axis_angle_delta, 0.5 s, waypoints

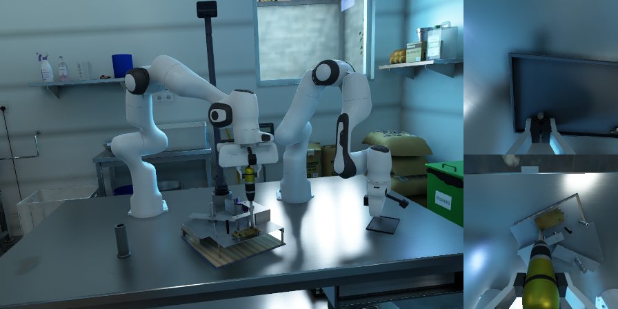R 514 72 269, 6 0 -100, -1 -100 0, 35. L 398 601 15, 0 0 -100, 81 -58 0, 3. Camera 1630 -83 572, -98 9 -20, 10 99 -6

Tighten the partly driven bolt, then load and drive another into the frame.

right position: -0.1 0.0 -0.7; rotation: 0.68 0.71 0.15 0.6; gripper: 2.4
left position: 0.0 0.0 0.0; gripper: 0.5
